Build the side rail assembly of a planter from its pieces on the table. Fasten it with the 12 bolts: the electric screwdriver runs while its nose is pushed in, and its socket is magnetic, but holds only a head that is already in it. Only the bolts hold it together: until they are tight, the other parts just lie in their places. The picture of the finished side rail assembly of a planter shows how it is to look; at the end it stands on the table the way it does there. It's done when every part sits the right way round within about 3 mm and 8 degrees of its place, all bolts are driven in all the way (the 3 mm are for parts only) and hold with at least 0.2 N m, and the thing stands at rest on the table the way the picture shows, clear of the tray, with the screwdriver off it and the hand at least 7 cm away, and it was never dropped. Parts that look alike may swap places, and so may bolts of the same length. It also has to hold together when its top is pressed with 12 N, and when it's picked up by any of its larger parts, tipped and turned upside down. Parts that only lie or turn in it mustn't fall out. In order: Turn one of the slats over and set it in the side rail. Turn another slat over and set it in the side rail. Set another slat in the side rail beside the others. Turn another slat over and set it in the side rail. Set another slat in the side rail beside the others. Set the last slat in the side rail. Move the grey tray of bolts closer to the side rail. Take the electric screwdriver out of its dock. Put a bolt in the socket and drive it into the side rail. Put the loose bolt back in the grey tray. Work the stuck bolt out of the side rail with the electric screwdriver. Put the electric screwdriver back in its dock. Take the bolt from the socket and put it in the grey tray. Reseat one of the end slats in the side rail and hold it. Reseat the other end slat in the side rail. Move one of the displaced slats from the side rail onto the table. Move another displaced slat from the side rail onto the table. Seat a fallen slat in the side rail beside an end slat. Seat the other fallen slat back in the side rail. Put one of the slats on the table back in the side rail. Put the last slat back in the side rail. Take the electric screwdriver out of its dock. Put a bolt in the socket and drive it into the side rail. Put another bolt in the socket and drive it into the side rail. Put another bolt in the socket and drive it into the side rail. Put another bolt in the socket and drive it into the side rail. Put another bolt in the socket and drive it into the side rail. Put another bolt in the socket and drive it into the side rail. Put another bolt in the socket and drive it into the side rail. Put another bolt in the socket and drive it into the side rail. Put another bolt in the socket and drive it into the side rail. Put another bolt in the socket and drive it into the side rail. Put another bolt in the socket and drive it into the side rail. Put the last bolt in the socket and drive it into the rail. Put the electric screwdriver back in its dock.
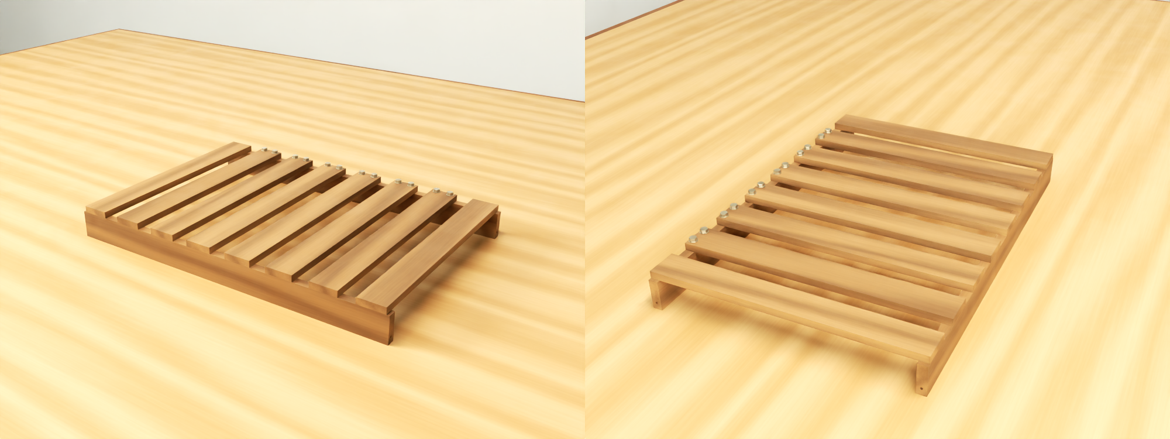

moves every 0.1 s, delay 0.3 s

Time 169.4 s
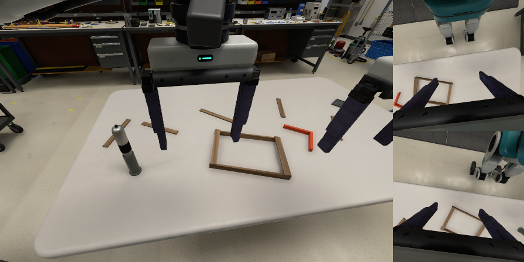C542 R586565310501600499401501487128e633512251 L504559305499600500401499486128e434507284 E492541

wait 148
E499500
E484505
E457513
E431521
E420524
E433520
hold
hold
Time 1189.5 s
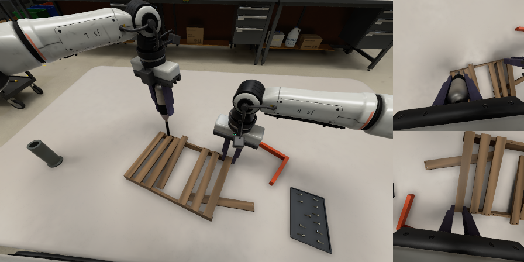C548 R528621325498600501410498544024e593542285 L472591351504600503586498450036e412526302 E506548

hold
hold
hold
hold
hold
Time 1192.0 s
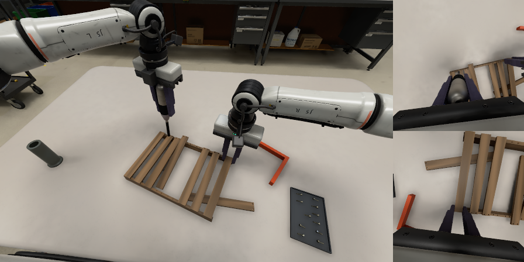C548 R528621325499600500410499544024e593542286 L473591350502600503587500450036e413526302 E506548

hold
hold
hold
hold
hold
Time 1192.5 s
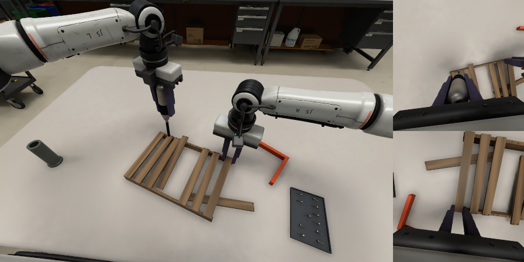C548 R528621325499600500410499544024e593542286 L473591350502600503587500450036e413526302 E506548

hold
hold
hold
hold
hold
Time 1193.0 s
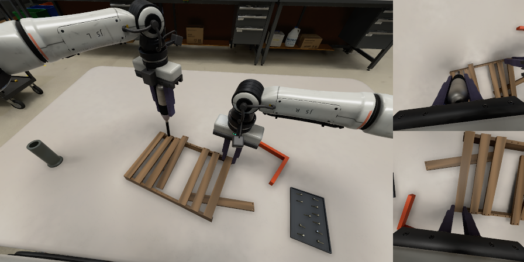C548 R528621325499600500410499544024e593542286 L473591350502600503587500450036e413526302 E506548

hold
hold
hold
hold
hold
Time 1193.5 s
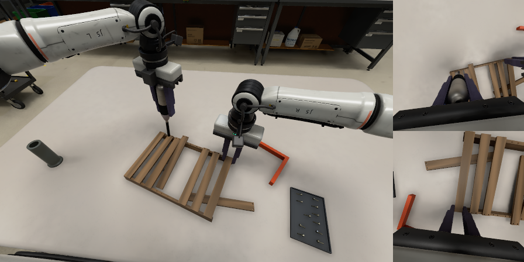C548 R528621325499600500410499544024e593542286 L473591350502600503587500450036e413526302 E506548

hold
hold
hold
hold
hold
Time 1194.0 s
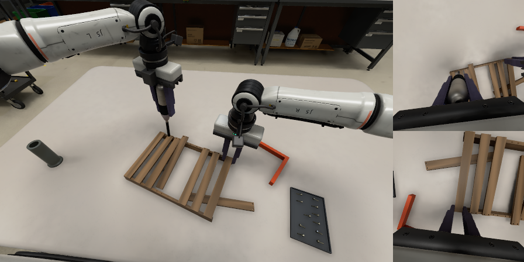C548 R528621324499600500410499544024e593542286 L473591350502600503587500450036e413526302 E506548

hold
hold
hold
hold
hold
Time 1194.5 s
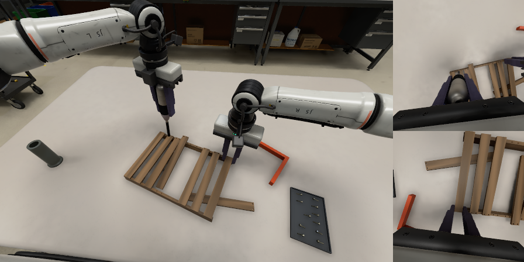C548 R528621324499600500410499544024e593542286 L473591350502600503587500450036e413526302 E506548

hold
hold
hold
hold
hold
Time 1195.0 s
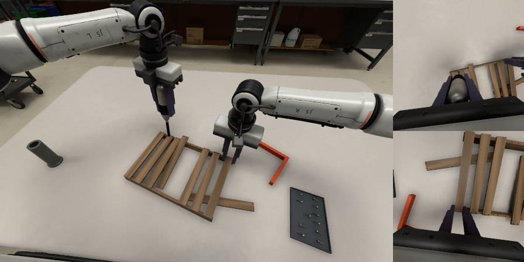C548 R528621324499600500410499544024e593542286 L473591350502600503587500450036e413526302 E506548

hold
hold
hold
hold
hold
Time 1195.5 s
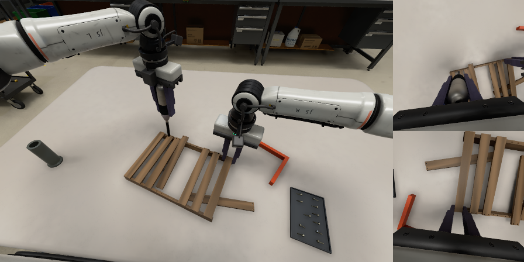C548 R528621324499600500410499544024e593542286 L473591350502600503587500450036e413526302 E506548

hold
hold
hold
hold
hold
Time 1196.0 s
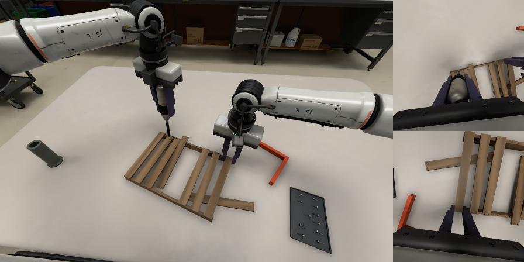C548 R528621324499600500410500544024e593542286 L473591350502600503587500450036e413526302 E506548

hold
hold
hold
hold
hold
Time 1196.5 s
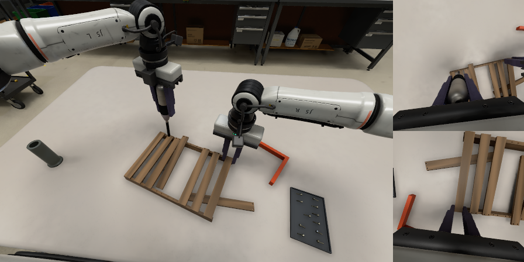C548 R528621324499600500410500544024e593542286 L473591350502600503587500450036e413526302 E506548

hold
hold
hold
hold
hold
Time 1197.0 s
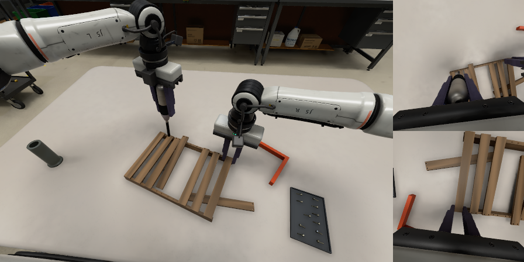C548 R528621324499600500410500544024e593542286 L473591350502600503587500450036e413526302 E506548

hold
hold
hold
hold
hold
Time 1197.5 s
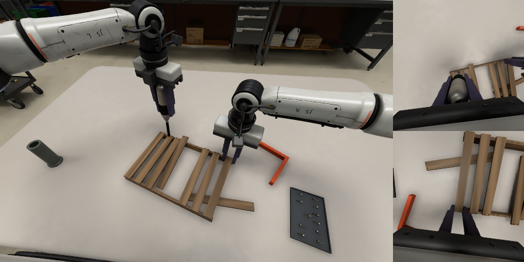C548 R528621324499600500410500544024e593542286 L473591350502600503587500450036e413526302 E506548

hold
hold
hold
hold
hold
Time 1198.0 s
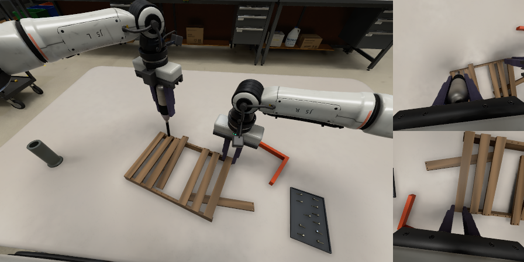C548 R528621324499600500410500544024e593542286 L473591350502600503587500450036e413526302 E506548

hold
hold
hold
hold
hold
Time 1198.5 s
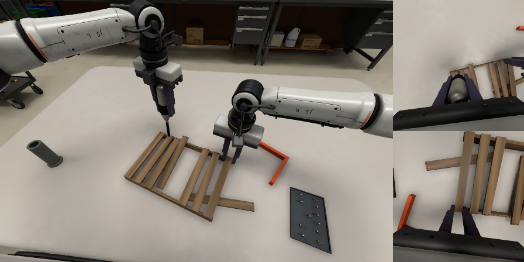C548 R528621324499600500410500544024e593542286 L473591350502600503587500450036e413526302 E506548

hold
hold
hold
hold
hold
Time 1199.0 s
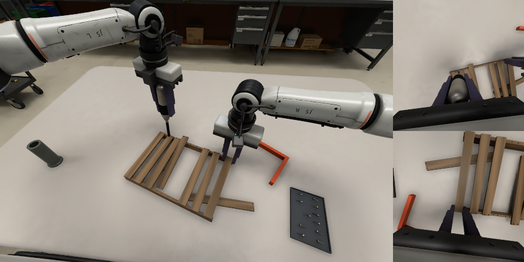C548 R528621324499600500410500544024e593542286 L473591350502600503587500450036e413526302 E506548

hold
hold
hold
hold
hold
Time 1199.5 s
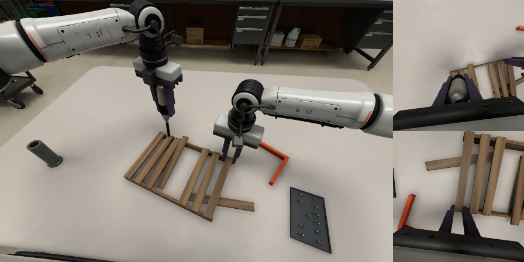C548 R528621324499600500410500544024e593542286 L473591350502600503587500450036e413526302 E506548

hold
hold
hold
hold
hold
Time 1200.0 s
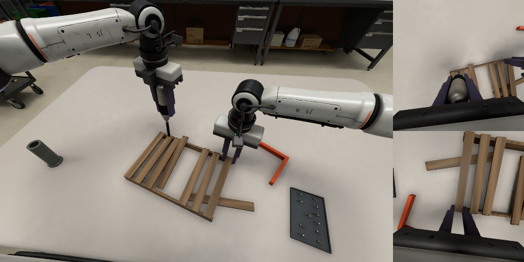C548 R528621324499600500410500544024e593542286 L473591350502600503587500450036e413526302 E506548

hold
hold
hold
hold
hold
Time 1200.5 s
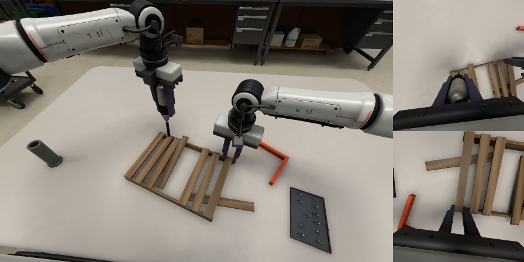C548 R528621324499600500410500544024e593542286 L473591350502600503587500450036e413526302 E506548

hold
hold
hold
hold
hold
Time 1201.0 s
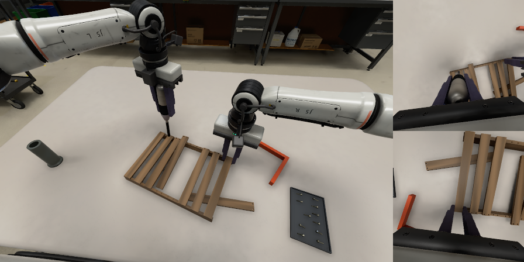C548 R528621324499600500410500544024e593542286 L473591350502600503586500450036e413526302 E506548

hold
hold
hold
hold
hold
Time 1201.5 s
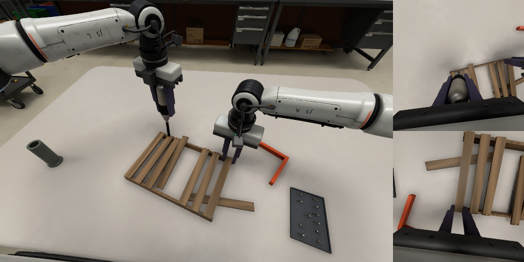C548 R528621324499600500410500544024e593542286 L473591350502600503587500450036e413526302 E506548

hold
hold
hold
hold
hold
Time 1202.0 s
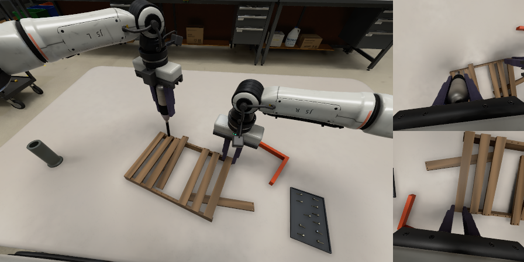C548 R528621324499600500410500544024e593542286 L473591350502600503586500450036e413526302 E506548

hold
hold
hold
hold
hold
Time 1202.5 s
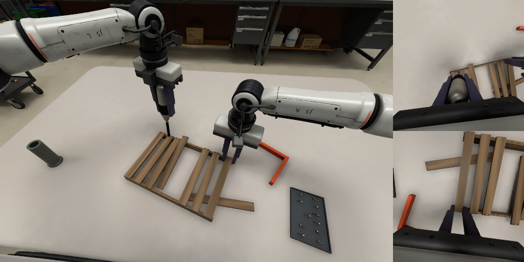C548 R528621324499600500410500544024e593542286 L473591350502600503587500450036e413526302 E506548

hold
hold
hold
hold
hold
